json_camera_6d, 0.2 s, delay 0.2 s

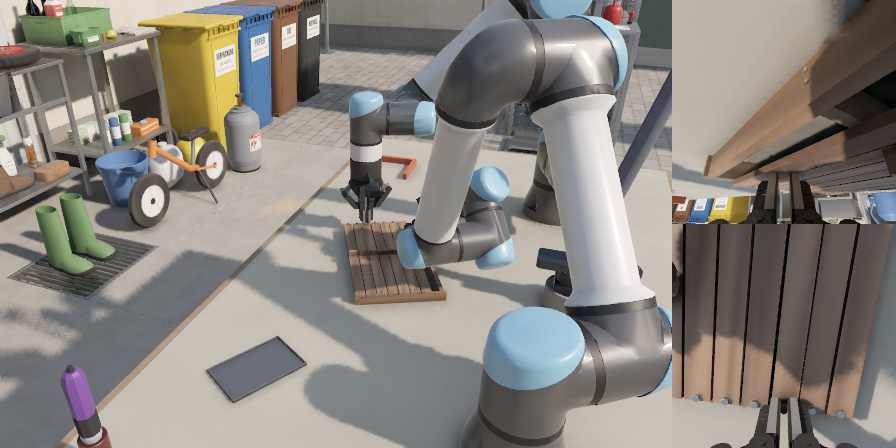R 74 -27 1410, 3 88 47, -98 11 -14, 5. L 178 15 1339, -44 33 83, -79 30 -54, 8. Camera 1454, -2 -88 -47
{"right": {"position": [0.074, -0.027, 1.410], "rotation": [0.178, 0.459, -0.870, -0.984, 0.107, -0.145], "gripper": 0.005}, "left": {"position": [0.178, 0.015, 1.339], "rotation": [0.432, 0.893, -0.129, -0.786, 0.302, -0.539], "gripper": 0.008}}

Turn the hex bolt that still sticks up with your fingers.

{"right": {"position": [0.074, -0.027, 1.410], "rotation": [0.178, 0.459, -0.870, -0.984, 0.106, -0.146], "gripper": 0.000}, "left": {"position": [0.178, 0.029, 1.346], "rotation": [0.441, 0.884, -0.156, -0.788, 0.299, -0.538], "gripper": 0.008}}
